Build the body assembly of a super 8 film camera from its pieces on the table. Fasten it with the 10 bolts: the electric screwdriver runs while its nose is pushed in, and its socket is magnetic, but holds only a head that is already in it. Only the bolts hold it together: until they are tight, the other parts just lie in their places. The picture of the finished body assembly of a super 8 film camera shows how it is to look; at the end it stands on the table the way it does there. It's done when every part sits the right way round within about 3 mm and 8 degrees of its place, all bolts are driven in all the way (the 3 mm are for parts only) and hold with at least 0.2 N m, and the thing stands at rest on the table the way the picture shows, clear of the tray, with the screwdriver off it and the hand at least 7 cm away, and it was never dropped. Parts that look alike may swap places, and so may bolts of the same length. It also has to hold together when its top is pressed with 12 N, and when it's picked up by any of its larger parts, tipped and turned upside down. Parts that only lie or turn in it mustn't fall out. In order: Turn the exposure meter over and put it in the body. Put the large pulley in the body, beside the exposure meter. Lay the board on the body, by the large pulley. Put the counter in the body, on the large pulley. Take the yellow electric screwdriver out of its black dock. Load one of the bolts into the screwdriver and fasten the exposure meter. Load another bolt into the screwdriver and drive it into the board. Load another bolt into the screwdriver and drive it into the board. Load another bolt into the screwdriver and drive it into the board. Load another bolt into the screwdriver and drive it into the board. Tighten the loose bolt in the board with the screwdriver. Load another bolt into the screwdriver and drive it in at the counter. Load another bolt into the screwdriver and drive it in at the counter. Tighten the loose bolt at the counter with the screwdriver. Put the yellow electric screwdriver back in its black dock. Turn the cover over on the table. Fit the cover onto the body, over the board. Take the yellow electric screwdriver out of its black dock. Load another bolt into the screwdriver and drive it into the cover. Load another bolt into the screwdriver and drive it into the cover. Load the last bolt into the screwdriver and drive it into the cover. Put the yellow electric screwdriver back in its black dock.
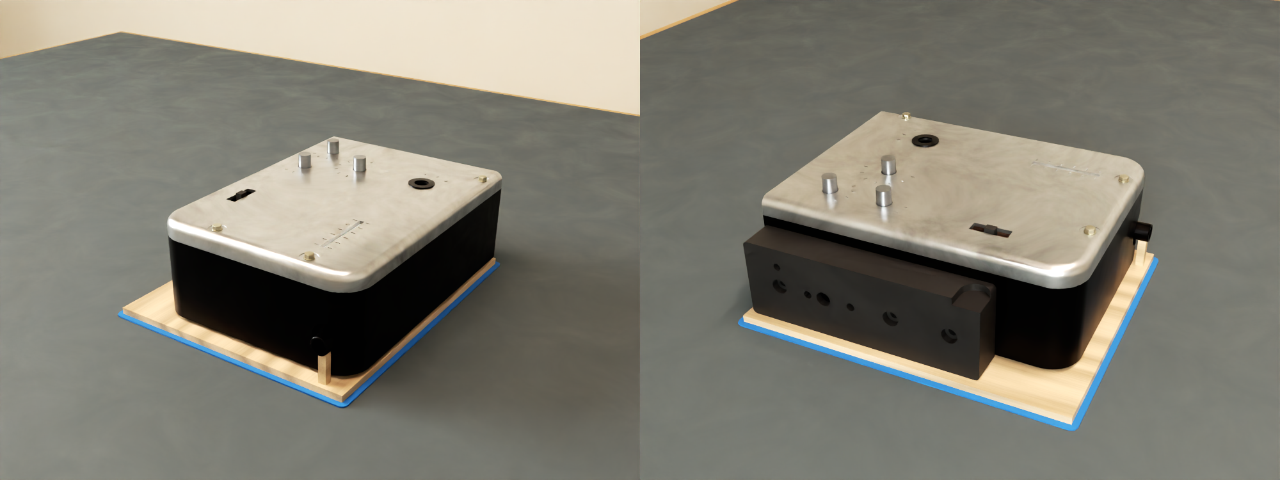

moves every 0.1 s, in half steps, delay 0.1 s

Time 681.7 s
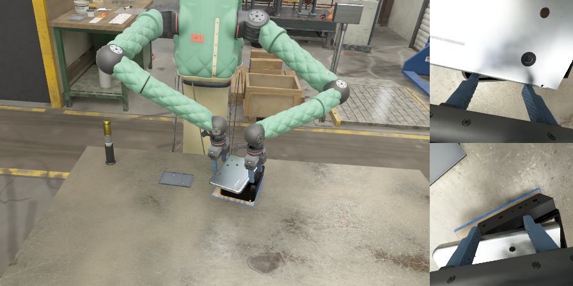C531 R518740601511599510549486586070e403624614 L557737579515599508549486586070e648662653

R522484500492490501500 L503492531498490510500
R522484502492492501500 L501496531498490510500
R522484504492492501500 L501498529498492510500
R524486502492492501500 L501498529498492510500
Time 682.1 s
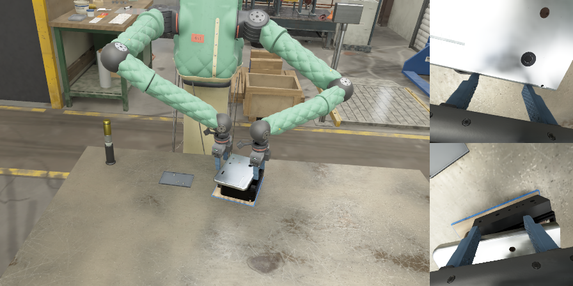C531 R521739602506600507543491590070e408621613 L561737583510599505542491590070e654661659

R524488502492492501500 L502498527498490510500
R524490502492490501500 L501498529498490510500
R524492502494490501500 L499500528498490510500
R524494502494492499500 L496502526499492508500
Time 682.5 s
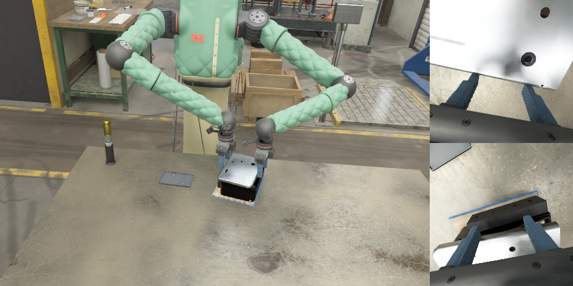C531 R523738604502600504537495593070e413619612 L564737587506600503536495593070e659660665

R522496502494494497500 L494506521499494508500
R520500501494496497500 L491508519501496508500
R516502499494496497500 L489506516501498508500
R514502498 L486504512501498506500
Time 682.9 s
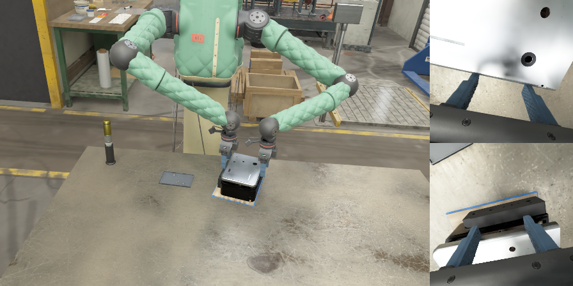C531 R525739604499600502532498595070e417618611 L567739590504600501532498595070e662660669

R512500498 L484502510
R510498500 L482502509
R510498500
hold
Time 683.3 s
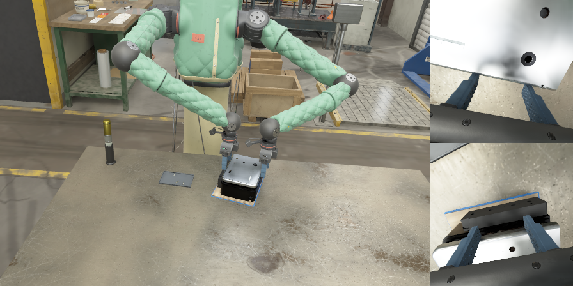C531 R525740604499600502531499595070e418619611 L568740591503600500530499595070e663660670

L483496507
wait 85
L483498507
R511494498 L481500507
R510498500 L480502509
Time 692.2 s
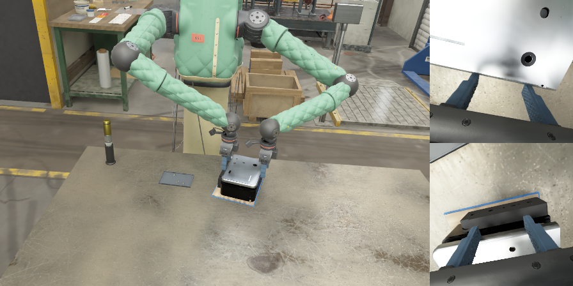C531 R525741605499600502531499595070e418620611 L568740591503600500531499595070e663660670

R512498500 L480502509501502506500
L483502507
R512494498497500495500 L483502507
R512496498
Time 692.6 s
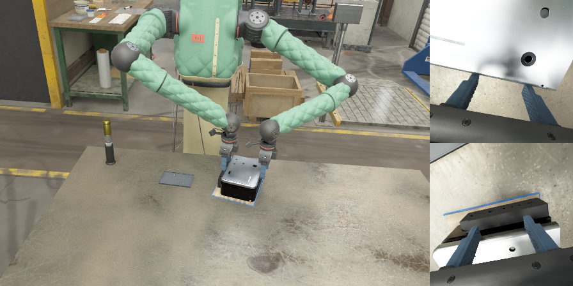C531 R525741605499600501532499595070e418620611 L567741591503600500531499595070e663661671

R512496498 L482500509
R512496498 L482500509
L482500509
R511496498
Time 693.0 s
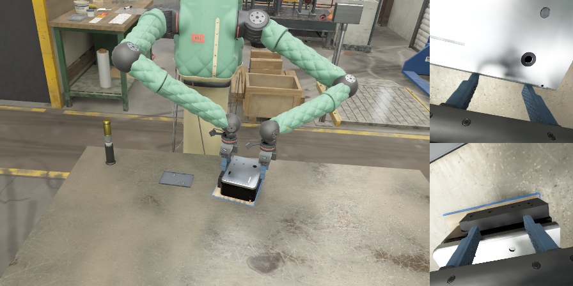C531 R525742605498600501532499595070e419620611 L567742591503600500531499595070e662661671

hold
hold
L483500507
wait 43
L482498509
hold
L480498509
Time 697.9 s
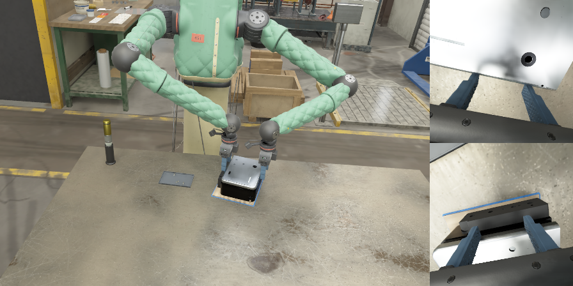C531 R525742605499600501531499595070e418621611 L567742591503600500531499595070e662661671

hold
L480496509
hold
hold
L482498509
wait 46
L481498507
hold
R511496498 L481498507
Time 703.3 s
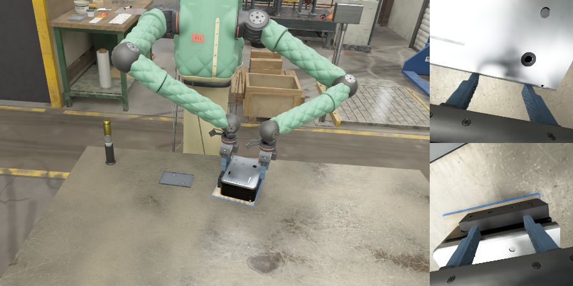C531 R525742605498600502531499595070e418621611 L567742591503600500531499595070e662661671

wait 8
R511494498
hold
hold
hold
R510494500
R510494500497500495500 L480498509
R511494498
R511496496
L481496507
R513494496
hold
hold
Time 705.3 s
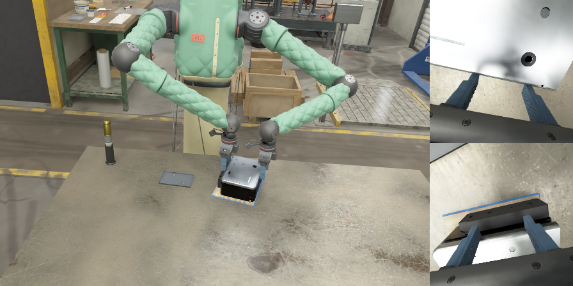C531 R525742605498600501532499595070e418621611 L567742591503600500531499595070e662661670

hold
L480496509
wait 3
R512494498
hold
L480498509
R512496498
L480500509
R512498498 L481502507
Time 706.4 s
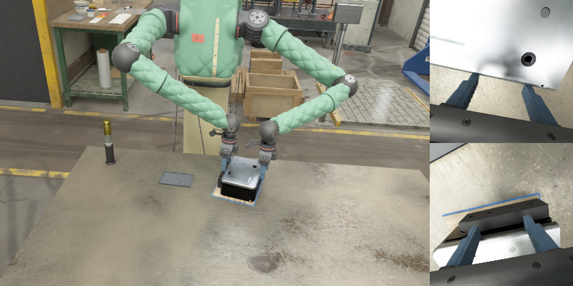C531 R525742605498600501532499595070e418621611 L567743591503600500531499595070e662661671

R511498498 L481502507
R511498498 L480500509
R511498498 L480500509
hold
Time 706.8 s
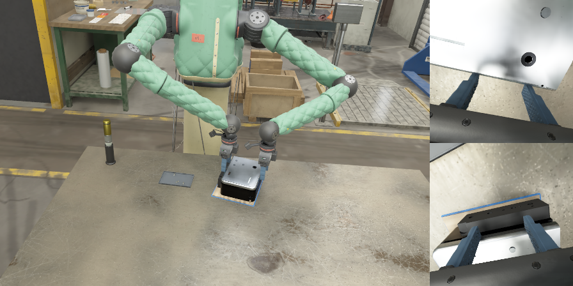C531 R525743605498600501532499595070e419621611 L567743591503600500531499595070e662662671

L482500509
hold
hold
hold
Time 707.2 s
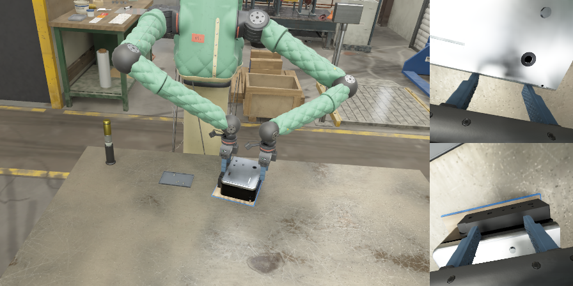C531 R525744605499600501532499595070e419622611 L567744591503600500531499595070e662662671

R511494498
L480498509
R511496498 L480500509
L480502509
R511500496 L481504507
R511502498 L481506507
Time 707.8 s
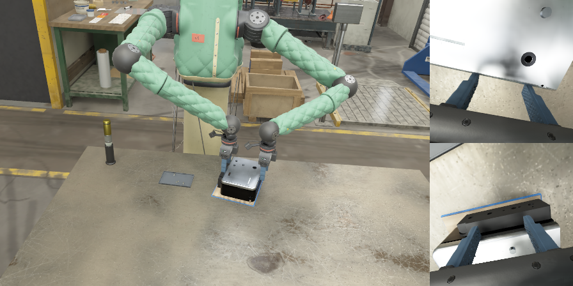C531 R525744605498600501532500595070e419622611 L567744591503600499531500595070e662662671

R512500498 L481506507
hold
R512496498
hold
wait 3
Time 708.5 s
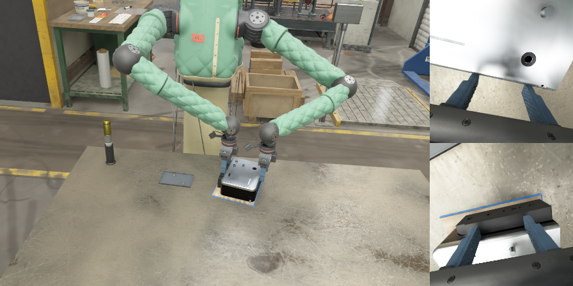C531 R525745605498600501532500595070e419623611 L567745591503600499531500595070e662662671

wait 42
R511494498 L483498507
R506494499 L487498506
R502488500 L491494503
R495482503 L498488502
R489476504 L502476500
R487472508e490486500 L504470499
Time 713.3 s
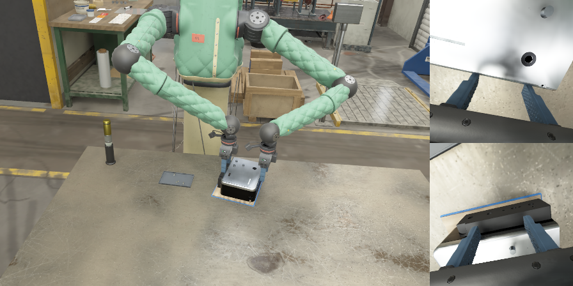C531 R525744605500600500532500595070e418622611 L567745591501600500531499595070e662662671

R489474506 L506472499
R493480505 L506478501
R495488503
L500494502
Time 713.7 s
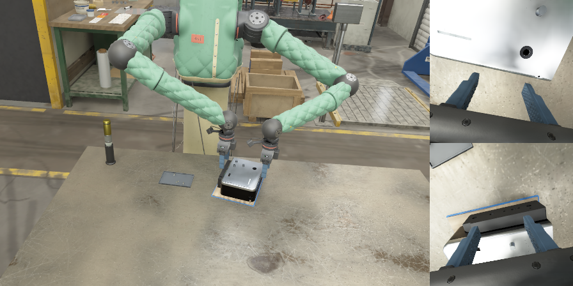C531 R523739606501600500532500595070e415618612 L569739591500600500532499595070e664660672

hold
hold
L497498504
hold
hold
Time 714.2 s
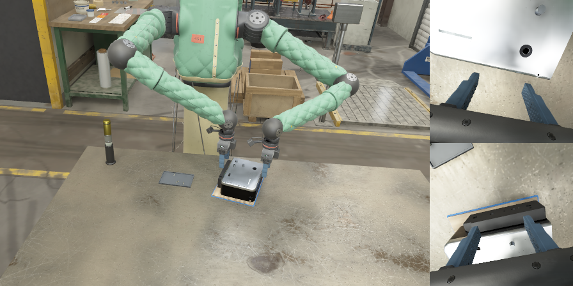C531 R523739606501600500532500595070e415617612 L569739591500600501532499595070e664660672

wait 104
R498490502 L498490502
R498482502 L496484501
R486472498500506500500 L486474500500498500500e491494482
R470466495500514500500 L472464499500496500503
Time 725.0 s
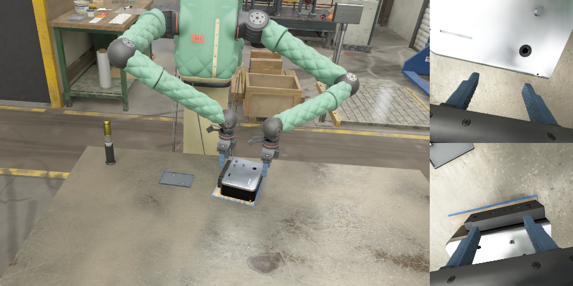C531 R523737606501600500532500595070e414617612 L569738590500600501532499595070e664660672

R447464489500524500500 L448460495500492500500
R429466488500532500500 L424462491500490500500
R412470481498540498500 L410464491500488498495
R400474479500546498500e415484524 L402464492500486498500
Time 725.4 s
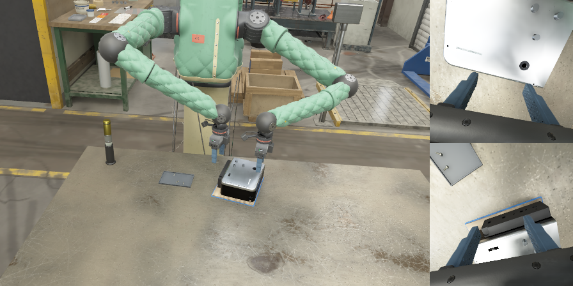C531 R513731603500600500547500589070e404612614 L559731589500600501527499596073e660660665

R396478477500548500500 L397464495500486500500
R399476475500548500500 L393462494500486502500
R401478475500546500500 L395464495500486500500
R397480475500548500500 L393460494500486500500
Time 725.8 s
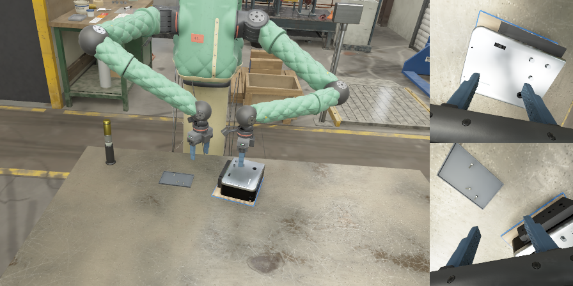C531 R492726598501600499574500567070e384607620 L538724587500600501516499599068e647665653

R396484477500546500500e427494536 L397464497500486500500
R393486476500548500500 L396466501500484500503
R395488474500546500500 L398468503500484500500
R395492474500546502500 L397474507500486500497e414520445
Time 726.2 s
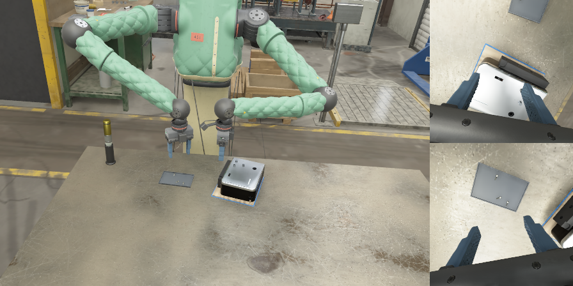C531 R470722591501600499593499537070e366604630 L515716586500600501505499600068e630667640

R391488472500548502500e438500544 L393472510498486500500
R394488476500548500500 L396476513500486500493
R396488477500548500500 L396472513500484502500
R400496477500546500500e455508539 L398476515500484502500
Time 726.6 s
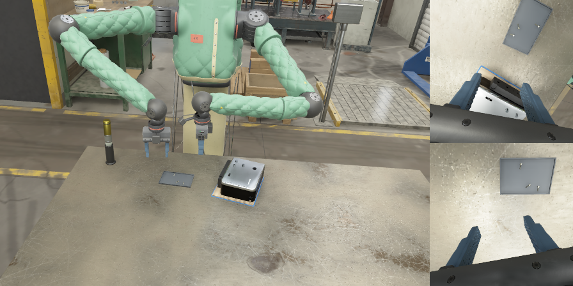C531 R447721585501600499600499503070e350604641 L493711588500600501495499600064e611671630

R400496477500548500500 L397474521500486500500e400508465
R402494482500548502500 L399476524500486500500
R397492483500548502500 L396470527500484502500e405470462
R395496485500548500500 L397476532500484500503e407466462
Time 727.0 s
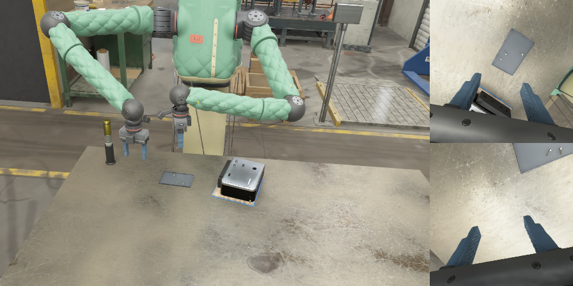C531 R425720580501600499595499468070e339603651 L471706591500600502483499599064e591672623

R396492481500548500500 L399472532498484500500
R396492479500548502500 L398476538500486502500e400484477
R399492475500548502500 L400480540500486502497e405466474
R401492471498548500500 L405480537500484502500
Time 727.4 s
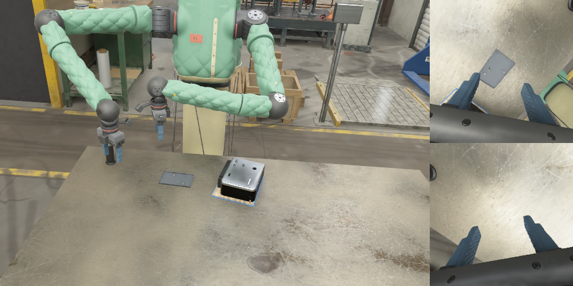C531 R402720576500600499577500437070e329604662 L448702598500600501472499596067e571667616

R403496474498548500500 L408482541500484500500e402492494
R400500477500548502500 L407484545500484500500
R400498477500546502500e495512507 L409482546500486502500
R398500477500548500500 L409482546500486502500e402484502
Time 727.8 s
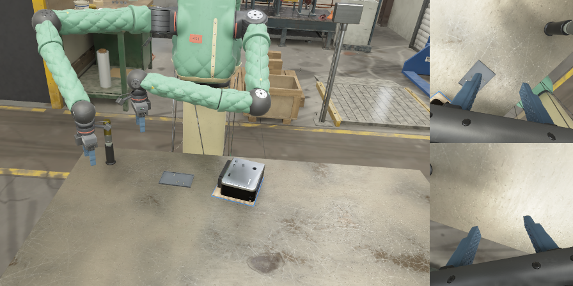C531 R380720569500600499550499414070e324606669 L428699607500600501461499592062e552663614

R396500477500548500500 L409484548500486500500e405456496
R396500479500548502500 L409484550500484500500
R410502483500542502500 L412490554500484502500e404492516
R422498483500538502500 L412486556500486502500
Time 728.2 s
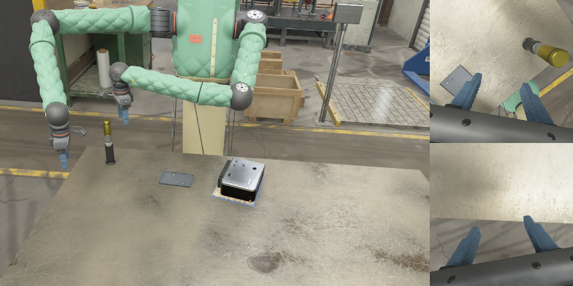C531 R358721564500600500517500402070e321607673 L408696616500600501451499587062e532657614

R443498488500528502500 L422484552500488502500
R465500492500518500500 L436486546500488502500e424484518
R485498495498510500500 L452488534500490502500e442460507
L468492523500494500500
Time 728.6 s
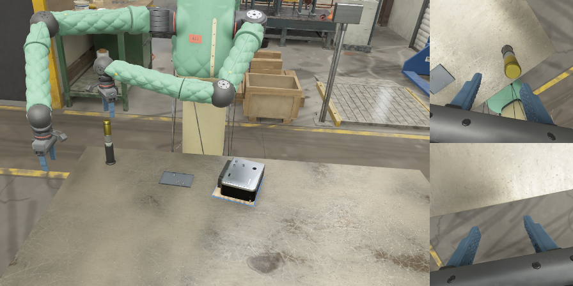C531 R344722561500600500495500400070e321608673 L390694627499600501443498582062e515655618

R502494502500500502500 L484494511
hold
hold
hold
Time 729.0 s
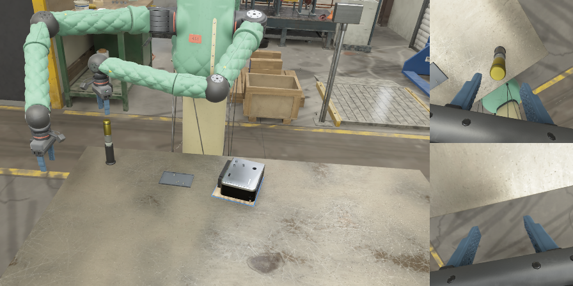C531 R344722561499600500494500400070e321608673 L385693630500600501440499580062e510651618

hold
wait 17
L502498502
L504504503
L506512501e495504503
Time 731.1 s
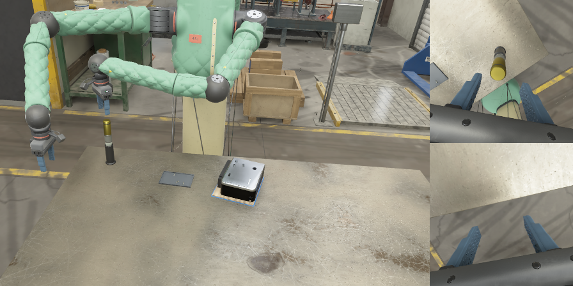C531 R343722561499600500494500400070e321608673 L385693630499600501440498580062e510651618

L506522499
L506532499500500502494
L506544501
L504552501500500500488
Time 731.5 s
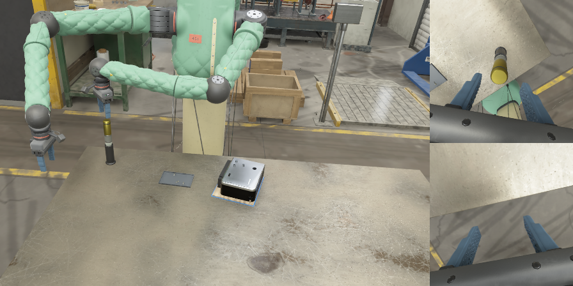C531 R344722561499600500494500400070e321608673 L386699629499600501440498580062e512653618

L502554500
L500558498500500500495
L500562500e489528514
L499562504500500500497
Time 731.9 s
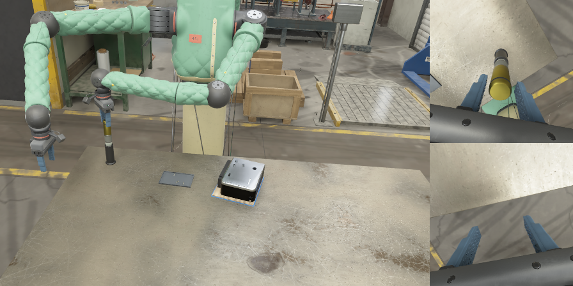C531 R343722561499600500494500400070e321608673 L386711629499600502440498580045e512659620

L501554506
L503544507
L503530505
L504516503
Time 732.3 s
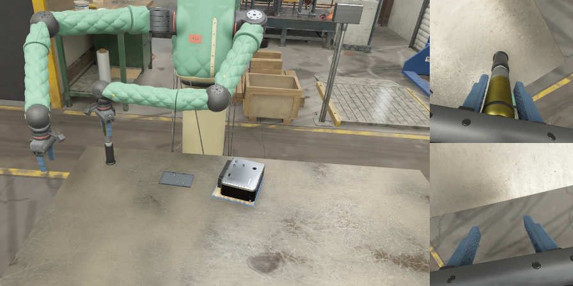C531 R343722561499600500494500400070e321608673 L386723629500600502440498580042e512665622

L504508501
hold
L504502501500500500460
L504504503500500500460
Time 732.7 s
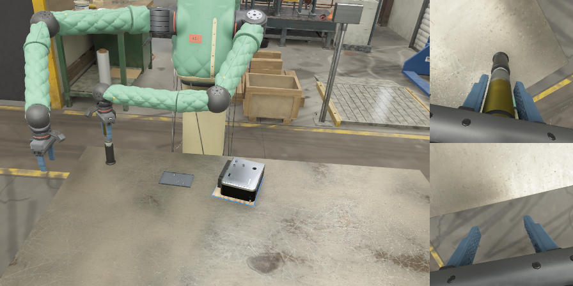C531 R344721561499600500494500400070e321608673 L386725629499600502440498580042e512666623

L504504503500498500460
L504504503500500500466
L502502502500500500500
hold
hold
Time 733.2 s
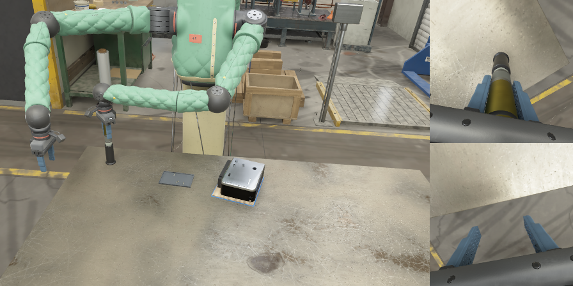C531 R344722561499600500494500400070e321608673 L386725629499600501440499580034e512666623

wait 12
L504494503
L504484503
L503462505
L503440507e489472492
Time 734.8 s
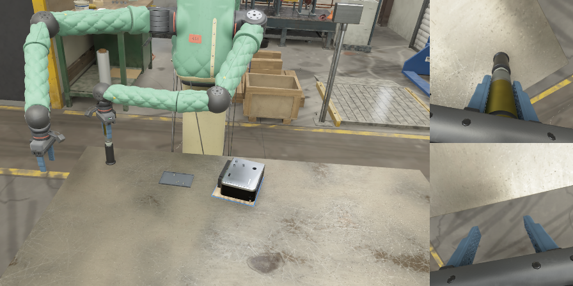C531 R343722560499600500494500400070e321608673 L386724629499600502440498580034e513666623

L503422507
R505496505500500500493 L504412503
R513498506500498500500 L508410501500498500500
R527502511500494500487e509522485 L517418497500496500500
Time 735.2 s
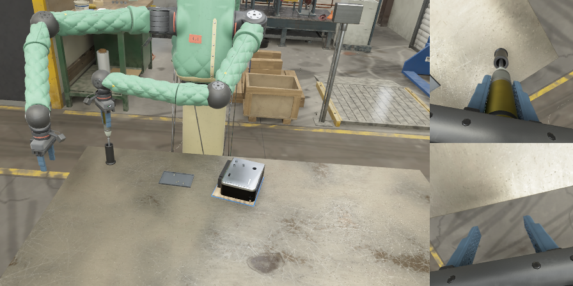C531 R344722561499600500494500400070e321608674 L387708630499600501440498580034e513659620

R550504518500490500500 L538436492500492500500e523476486
R570508528500486500493 L561450486500486500500
R588508531500484500500 L585466476500482500500
R597514537500482500493 L598482474500478500500
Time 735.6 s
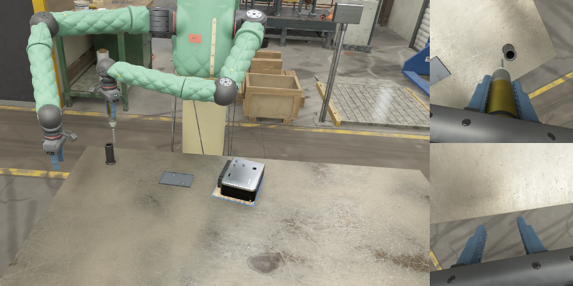C531 R355723565499600499502499400050e321609673 L396696627499600501434498575034e519653616

R603516538500480500500 L606486471500476500500e590510485
R601516537500480500493 L604488473500476500500
R599514537500480500500 L600486470500476500500
R599514539500480500494 L601486468500476498500
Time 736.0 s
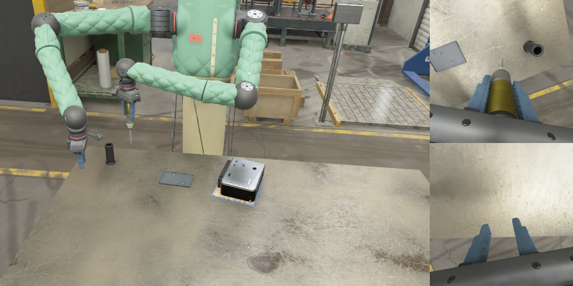C531 R377727572499600499517499401036e322609671 L418694621498600501422498563034e540655612

R596514534500482500500 L598488470500476498500e588502496
R598518533500482498493e534512453 L604494471500474500500
R596520534500480498500 L608500471500476500500
R597520539500480500494 L612504472502476498500
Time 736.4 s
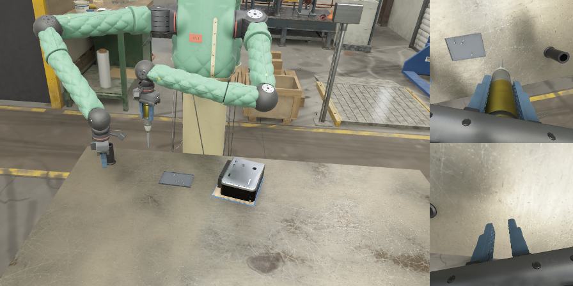C531 R397731579500600499530499405023e327610665 L439693614498600500412498547034e561656612

R594522542500480500500e538518452 L608506473502476498500
R597522540500480500497 L604506473500476500500
R597524537500482500500 L602508472498476500500
R600528535500482500500e554526442 L604510473500476500500
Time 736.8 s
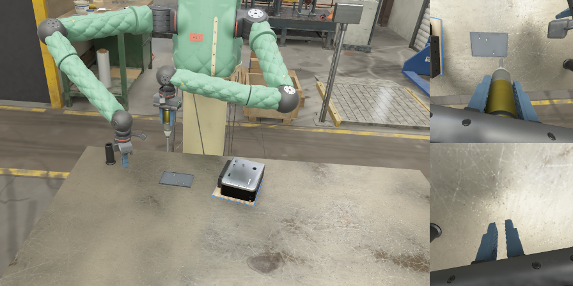C531 R417737587499600499544499410014e333612656 L462695608498600501405498531034e583658615

R592526532500482500500 L602508470500476500500e589506525
R590528533500480500500 L602506470500476500500
R590530533500482500500e560528447 L593504477500478500500
R591534538500482498500 L579506487500482498500
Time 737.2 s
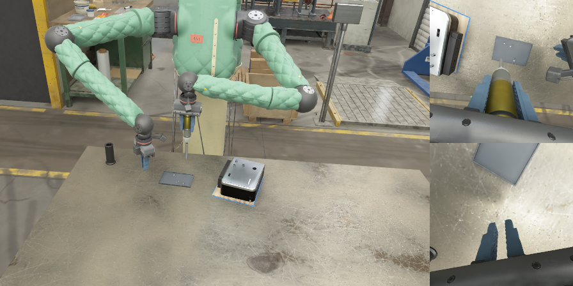C531 R437743594499600499556500417014e343617646 L483698601498600500401498514034e603659621

R593536540500480500500 L556504491500488498500
R592538544500482500500e572540447 L535502496500492500500
R585530537500484500500 L516498499e512500504
R568522528500486500500 L506496501
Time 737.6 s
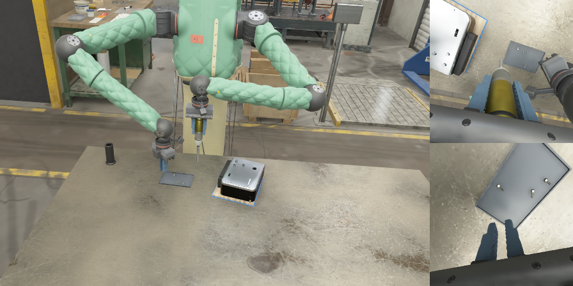C531 R456752602499600499566500425014e357623635 L494699599498600500400498506034e614660626

R548512516500490500500
R530514515500494498500
R515502507
R503498505
